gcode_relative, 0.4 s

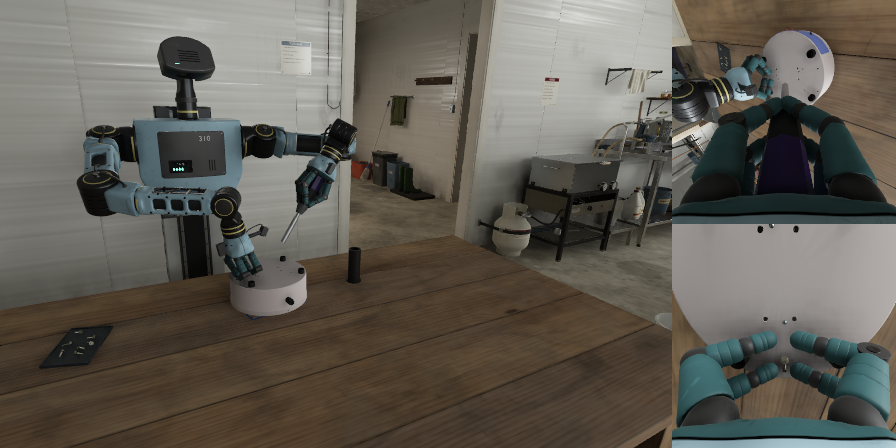R 463 70 851, -3 19 -98, 98 19 0, 11, tips 19 -14 109, 19 13 109, -19 14 109, -19 -14 109. L 432 255 1043, 11 -56 -82, 0 82 -57, 0, tips 21 4 130, 19 -8 132, -19 -6 131, -19 8 132. Base. Camera 1442 -149 1320, -85 42 -30, 44 90 2

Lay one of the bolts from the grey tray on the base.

T1 G91 G1 X2.0 Y-14.0 Z1.8 A0.0 B0.0 C0.0 S11.5
